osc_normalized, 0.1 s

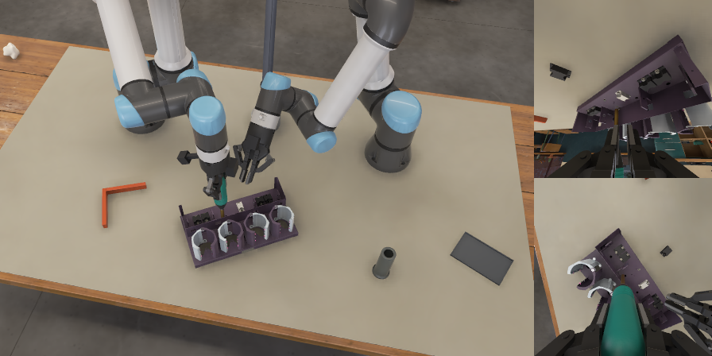R 432 -39 969, -1 2 -100, -100 8 1, 36. L 314 7 877, 69 -17 -70, 24 97 0, 10. Camera 1122 219 2011, -58 -11 -81, -19 98 0

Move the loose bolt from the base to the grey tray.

[-0.004, 0.007, 0.000, 0.000, 0.000, 0.000, 0.38, 0.000, 0.000, 0.000, 0.000, 0.000, 0.000, 0.76]
